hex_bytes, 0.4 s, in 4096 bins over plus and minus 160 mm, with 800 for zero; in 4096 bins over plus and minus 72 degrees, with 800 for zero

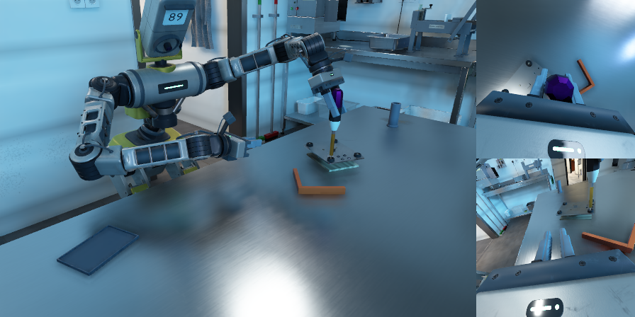R 49 408 1057, 73 18 66, 67 0 -74, 16. L 298 321 1084, 38 86 -35, -68 1 -73, 32. Base. Camera 521, 0 40 92, 100 0 0

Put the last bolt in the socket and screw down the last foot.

800800800800800800DA37E480582E800800800CBE800800800
